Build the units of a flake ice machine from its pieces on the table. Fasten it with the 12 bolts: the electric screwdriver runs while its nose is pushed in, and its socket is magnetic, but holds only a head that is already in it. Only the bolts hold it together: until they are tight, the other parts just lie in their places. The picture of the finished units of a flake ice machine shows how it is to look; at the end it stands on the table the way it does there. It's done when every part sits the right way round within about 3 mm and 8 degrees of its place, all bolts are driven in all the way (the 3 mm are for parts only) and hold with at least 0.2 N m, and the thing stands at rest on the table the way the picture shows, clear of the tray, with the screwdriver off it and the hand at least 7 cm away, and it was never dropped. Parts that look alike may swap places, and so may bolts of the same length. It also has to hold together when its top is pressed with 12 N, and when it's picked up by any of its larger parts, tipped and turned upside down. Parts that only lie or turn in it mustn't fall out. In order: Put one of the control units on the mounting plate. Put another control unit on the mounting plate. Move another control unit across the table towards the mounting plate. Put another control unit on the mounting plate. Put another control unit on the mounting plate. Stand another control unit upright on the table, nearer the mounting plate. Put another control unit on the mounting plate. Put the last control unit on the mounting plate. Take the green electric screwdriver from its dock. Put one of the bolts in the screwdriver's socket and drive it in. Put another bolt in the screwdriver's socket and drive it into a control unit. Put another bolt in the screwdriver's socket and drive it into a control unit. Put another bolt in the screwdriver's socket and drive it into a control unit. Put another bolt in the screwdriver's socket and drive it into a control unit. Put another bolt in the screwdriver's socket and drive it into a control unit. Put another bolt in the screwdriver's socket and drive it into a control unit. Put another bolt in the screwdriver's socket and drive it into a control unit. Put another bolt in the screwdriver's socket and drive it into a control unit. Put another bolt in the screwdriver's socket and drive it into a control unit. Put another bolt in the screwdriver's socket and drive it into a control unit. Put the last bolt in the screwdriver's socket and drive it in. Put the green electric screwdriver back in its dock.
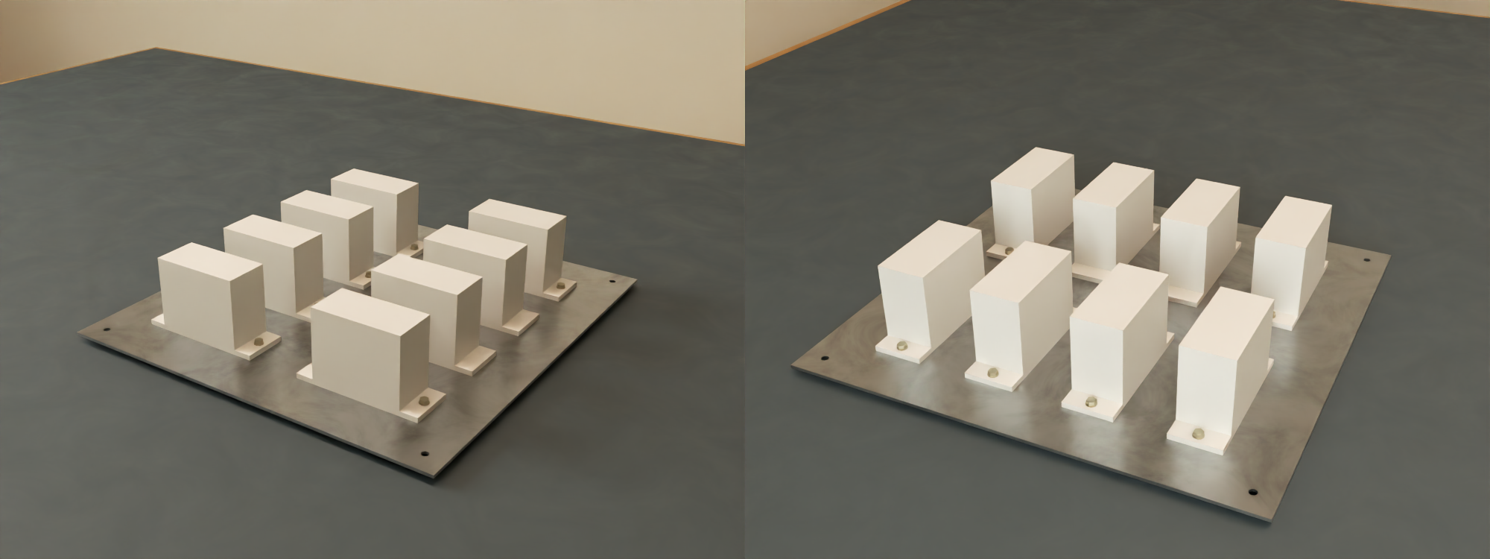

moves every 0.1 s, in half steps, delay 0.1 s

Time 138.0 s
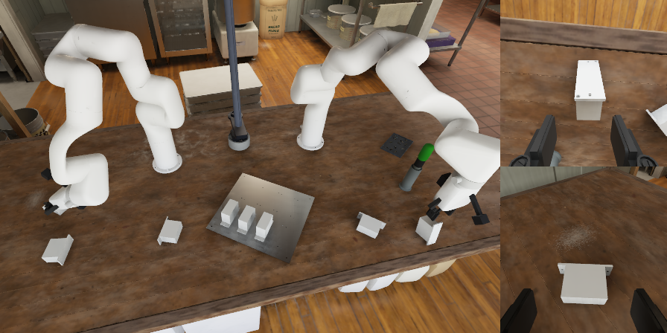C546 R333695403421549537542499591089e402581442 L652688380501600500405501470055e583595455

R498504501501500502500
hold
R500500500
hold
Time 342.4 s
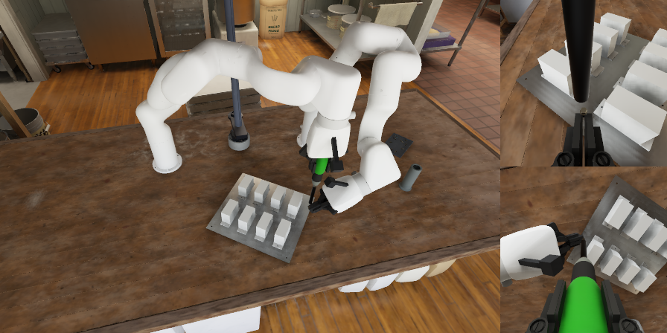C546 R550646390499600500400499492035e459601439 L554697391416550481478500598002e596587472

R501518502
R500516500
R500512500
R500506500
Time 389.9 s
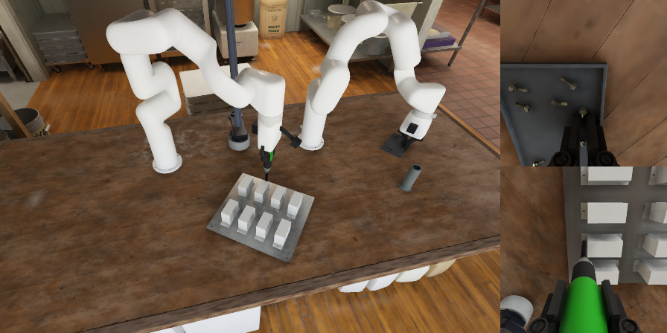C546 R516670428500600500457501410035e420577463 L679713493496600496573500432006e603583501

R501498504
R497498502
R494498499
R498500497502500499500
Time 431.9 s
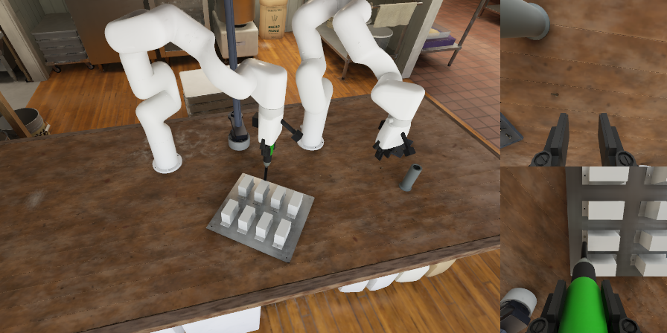C546 R516663428499600501458501409035e419577464 L631689450500600500406500466030e556578505

L508506504499526498500
L511508507499532498500
L511508507499534498500
L511508507499534498500
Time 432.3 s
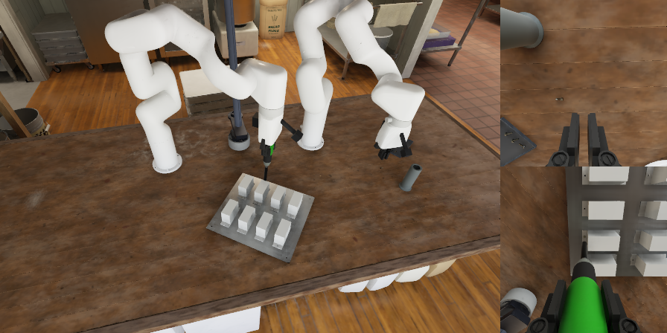C546 R516663428500600501458501409035e419577464 L632691451500600499401500484008e558577505

L511508507499536498500e506498495
L511508507499536498500
L509508505499534498500
L508510507499534498500
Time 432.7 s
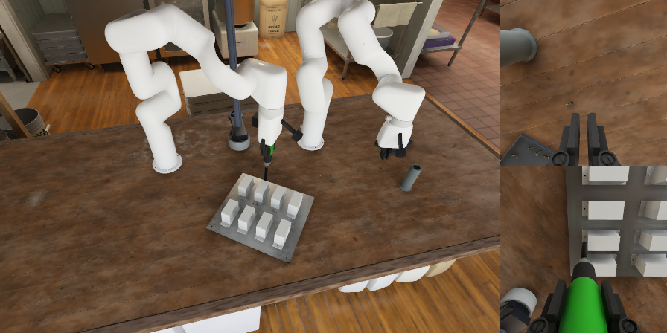C546 R516663428500600501458501409035e419577464 L635692452501600498401501511008e559577505

L511508507500536497500
L512508509502536499500
L512506506502536499500
L511506507502534499500
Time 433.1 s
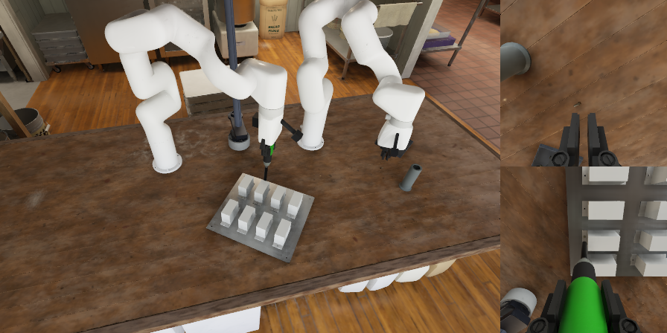C546 R516663428500600501458501409035e419577464 L637694454502600498407502537008e562577505

L512506509502534499500
L513506510500536497500
L511508507502536499500
L511510507503536498500
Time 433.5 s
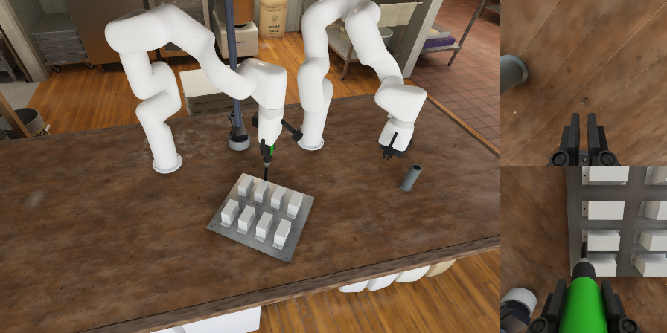C546 R516663428500600501458501409035e419577464 L639696456502600498420503560008e565576504

L511508507503534498500
L512508509502534499500
L511508507502536499500
L511508507503536498500
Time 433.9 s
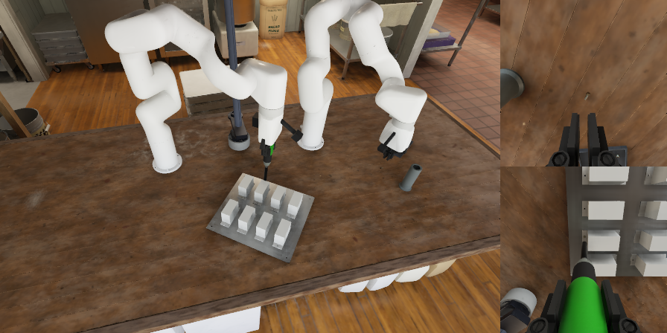C546 R516663428500600501458501409035e419577464 L642698457503600499439502579008e568576504

L509506505503532498500
L509508505504530499500
L509510505503526500500
L506514505502520499500
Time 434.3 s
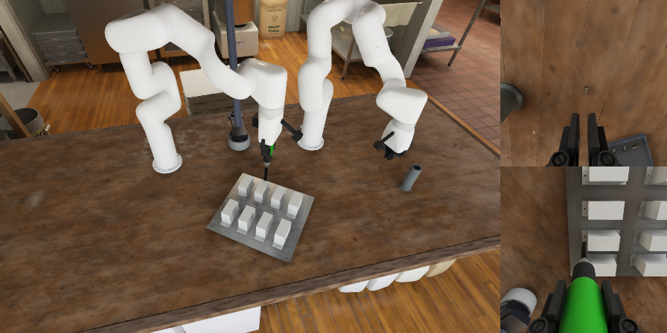C546 R516663428500600501458501409035e419577464 L644699459504600501462500592008e571576503

L502518503502512499500
L498520504500506500500
L501510502
hold
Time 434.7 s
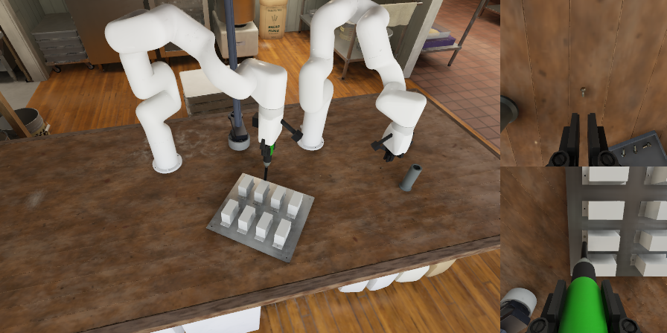C546 R516663428500600501458501409035e419577464 L645703459504600502472500596008e574576501

hold
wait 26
L500502500
L500510500
L500520500
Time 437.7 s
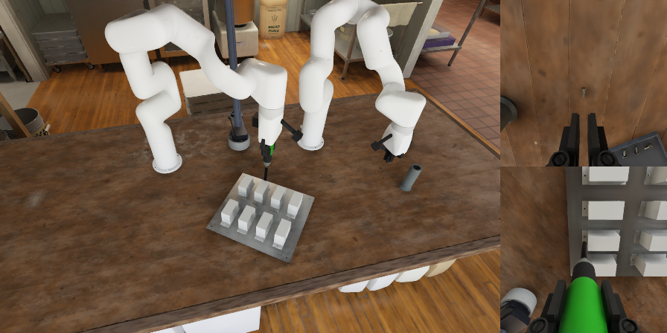C546 R516663428499600501458501409035e419577464 L645703459505600501472500596008e574576501

L501526502
L503530500
L501530502
L498528501
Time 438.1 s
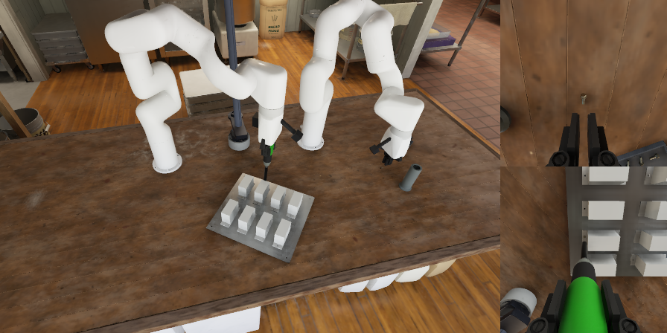C546 R516663428500600501458501409035e419577464 L645708459504600501472500596008e579577498

L500518500
L500514497
L502508499
L500504500
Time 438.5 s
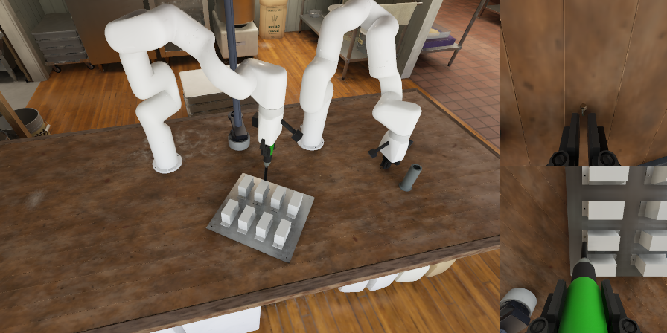C546 R516663428500600501458501409035e419577464 L645713460504600501472500596008e583577495

L500504500
L500504500
L500502500
hold
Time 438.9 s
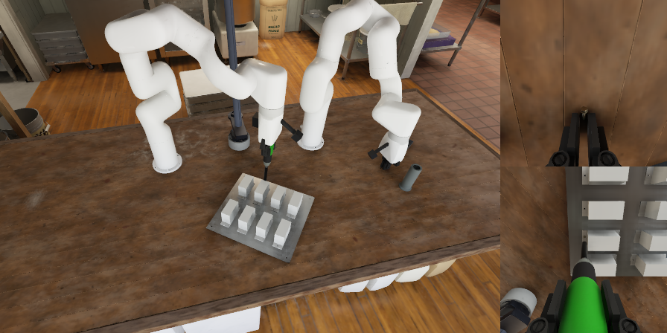C546 R516663428499600501458501409035e419577464 L645714459504600501472500596008e584578495

hold
hold
hold
hold
L500502500
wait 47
L500502500502500499492
hold
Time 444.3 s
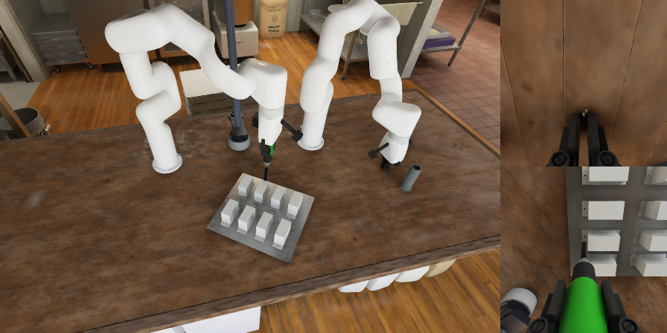C546 R516663428499600501458501409035e419577464 L645714459504600501472500596008e584578495

L498502501500500500500
hold
L500502500
hold
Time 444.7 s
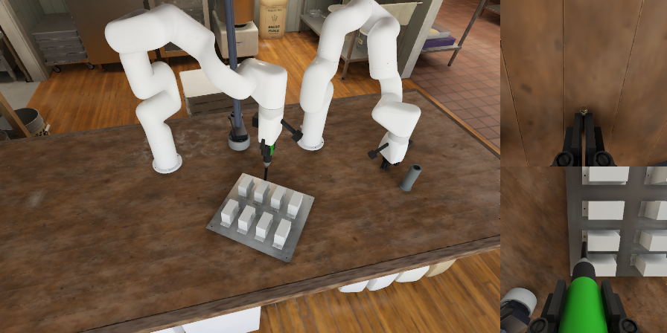C546 R516663428499600501458501409035e419577464 L645714459505600502472500596002e584578495

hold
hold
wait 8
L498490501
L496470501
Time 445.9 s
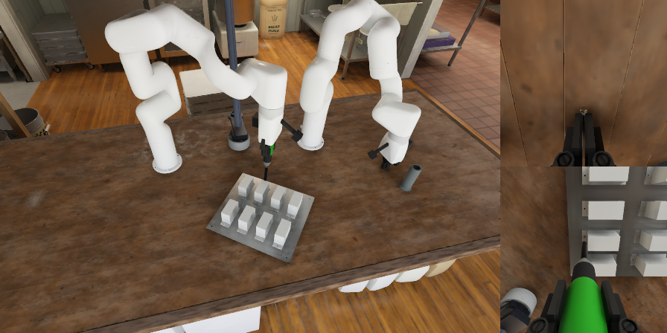C546 R516663428499600501458501409035e419577464 L645714459504600502472500596002e584578495

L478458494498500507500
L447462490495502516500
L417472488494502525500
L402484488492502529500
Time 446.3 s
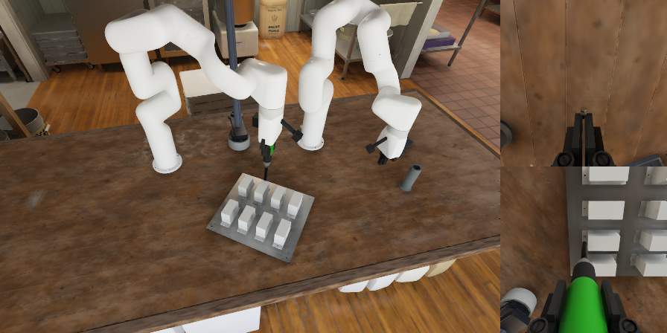C546 R516663428499600501458501409035e419577464 L637706458497600499472500596002e575576500

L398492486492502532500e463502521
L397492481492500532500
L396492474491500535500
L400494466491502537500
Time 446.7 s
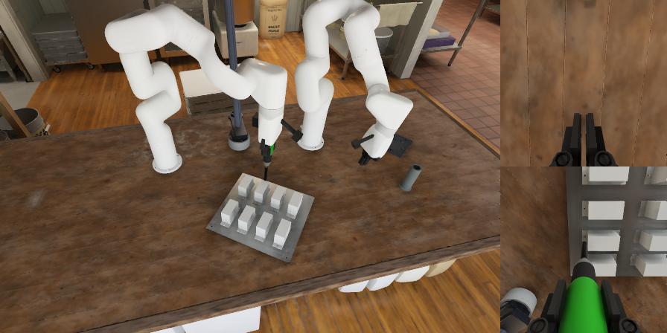C546 R516663428499600501458501409035e419577464 L615704455475597493473500596001e566576506

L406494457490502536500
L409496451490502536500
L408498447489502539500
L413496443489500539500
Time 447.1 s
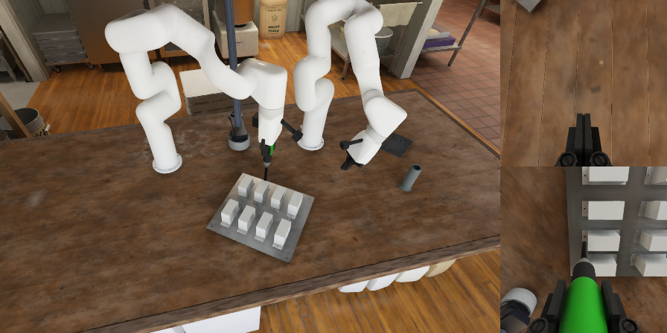C546 R516663428499600501458501409035e419577464 L594703445451586488475499597000e568576506

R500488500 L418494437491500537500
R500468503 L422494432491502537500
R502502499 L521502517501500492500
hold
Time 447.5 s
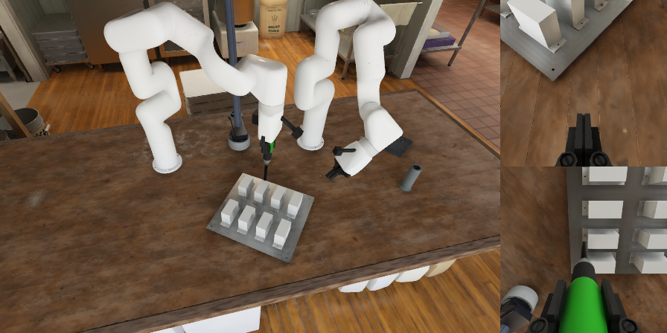C546 R517659428500600500458501409035e418577465 L578702434432572485477499597000e576577496

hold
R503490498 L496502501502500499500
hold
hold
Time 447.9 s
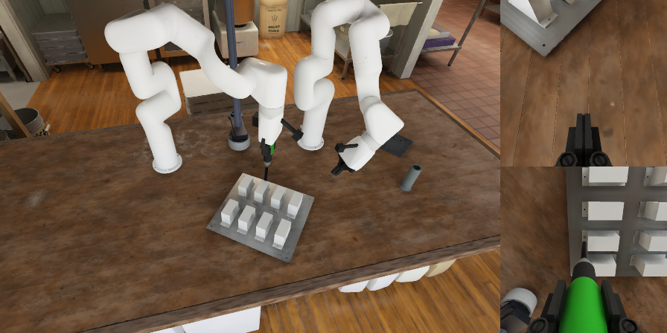C546 R516663428500600501458501409035e419577464 L585703439440579485475500597000e573576501

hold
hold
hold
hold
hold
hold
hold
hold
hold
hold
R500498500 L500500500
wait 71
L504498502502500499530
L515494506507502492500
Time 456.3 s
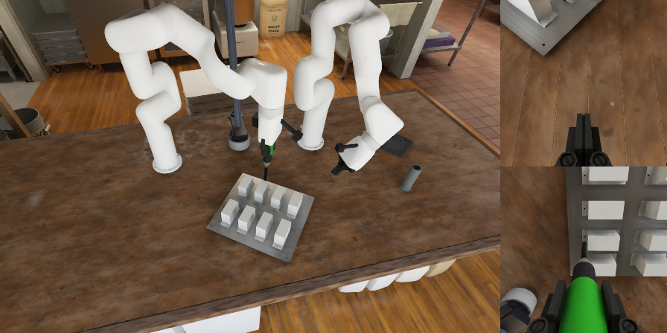C546 R516663428499600501458501409035e419577464 L585703439440579485475499597000e573576501

L529488511508504484500
L542484518513506477500
L548482523515506473500
L554476524514506469500
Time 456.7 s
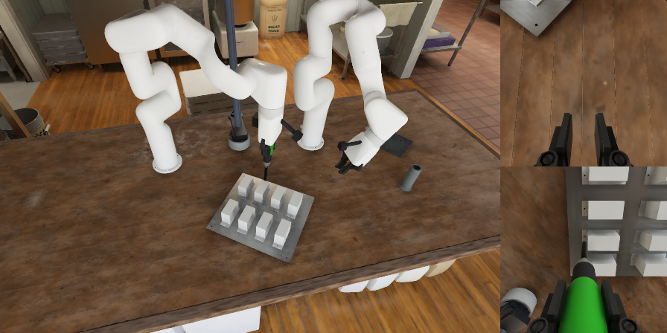C546 R516663428499600501458501409035e419577464 L592700443451587493478495597027e569576505

L555476526513504467500
L558476526509502465500
L555478526506500465500
L553480522504498466500e451512525
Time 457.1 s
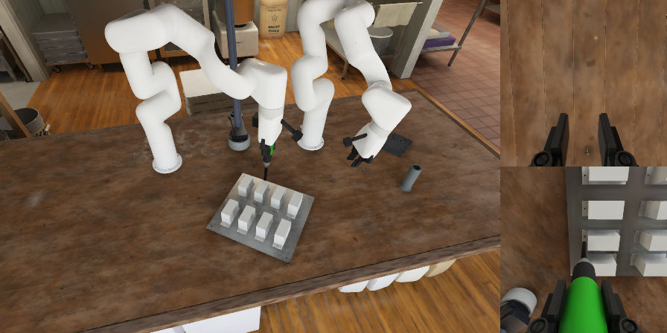C546 R516663428499600501458501409035e419577464 L604695448473596500478494597030e561577512

L547482522504498469500
L540482519500498474500
L532484515498500478500
L524488512499500483500
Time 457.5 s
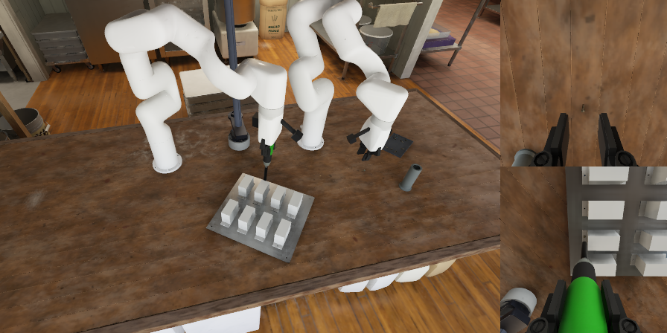C546 R516663428499600501458501409035e419577464 L614691452493600501475498597030e552580518

L518492507499498488500
hold
hold
hold
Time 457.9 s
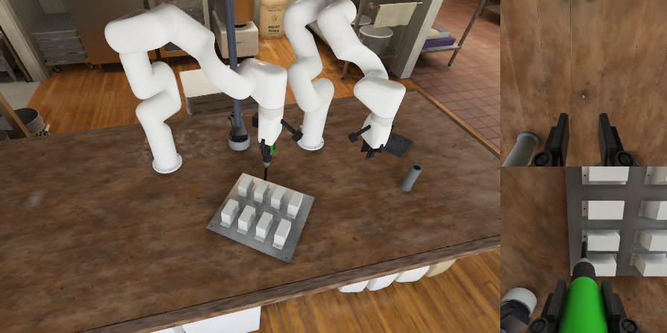C546 R516663428499600501458501409035e419577464 L617689454500600500475500597030e548582520

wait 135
L500500500500498500479
L502502499500488500500
L503502500500474500500
L501504502502460499500
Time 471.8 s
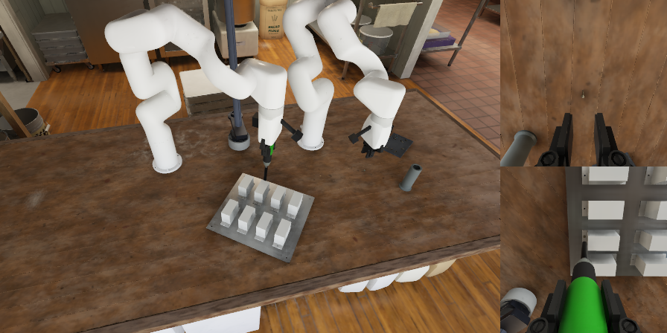C546 R516663428499600501458501409035e419577464 L617690454500600500469500595017e548582519

L500504500500450497500
L500506500499446498500
L500506500500444500500e490500480
L501506502502442499500
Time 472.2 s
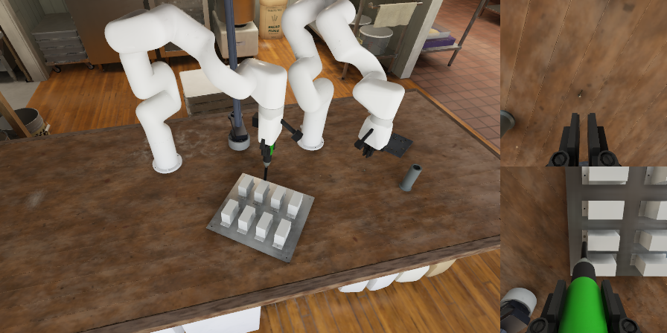C546 R516663428499600501458501409035e419577464 L617691454501600500435500576008e547582517

L502506499502442499500
L500506500500444500500
L500506500500444500500
L500506500502444499500
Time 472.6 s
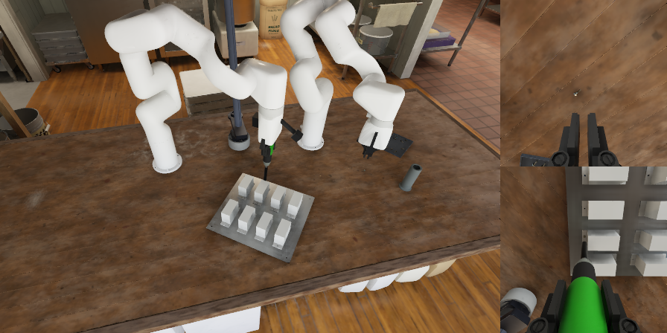C546 R516663428499600501458501409035e419577464 L617692454501600502409500542008e545582513

L500506500502444499500
L500506500500444500500e492500481
L500508500500442500500
L500508500500444500500
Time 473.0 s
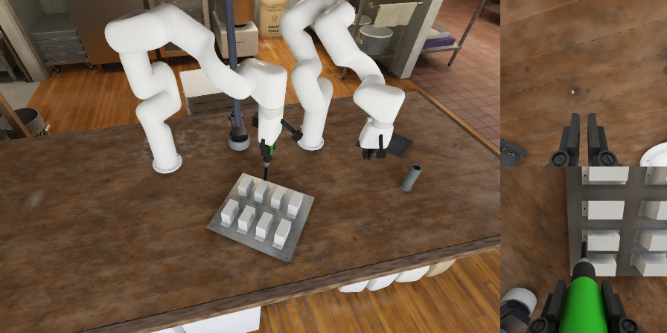C546 R516663428499600501458501409035e419577464 L617694454500600503400500500008e544582509

L500506500503444500500
L501506502503444500500
L500506500500442500500
L500506500500442500500e494502482
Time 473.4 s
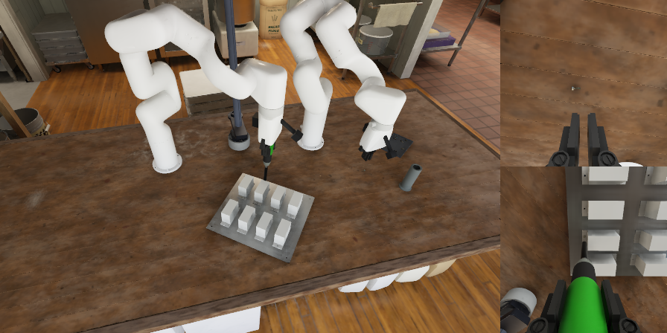C546 R516663428499600501458501409035e419577464 L618695454498600504409500458008e544581506

L502506499500442500500
L502506499500444500500
L500508500501444502500
L500506500501444502500
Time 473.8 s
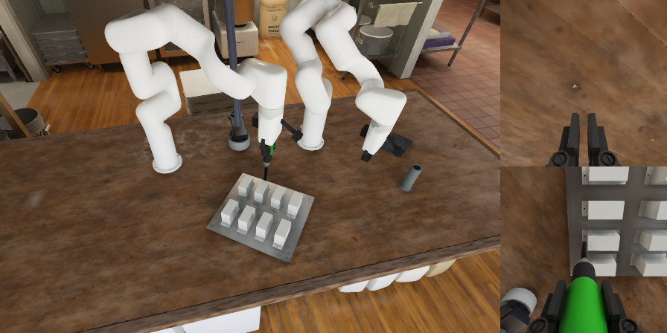C546 R516663428500600501458501409035e419577464 L618697454497600503436500423008e544582502

L500506500500442500500
L502506499500444500500e492504483
L500506500500446500500
L500506500500446500500
